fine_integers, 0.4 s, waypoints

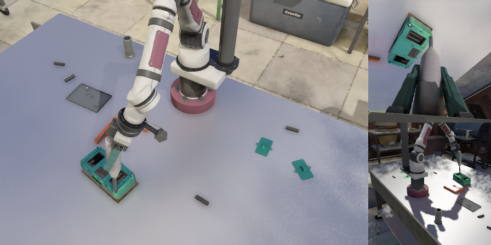R 462 16 187, 30 -33 -90, 91 37 16, 37. Camera 783 442 936, -54 -34 -77, -52 86 -1
46238,1635,18659,15382,22053,-1469,3721

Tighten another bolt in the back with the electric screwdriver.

47741,1466,19347,15707,22987,-2318,2742
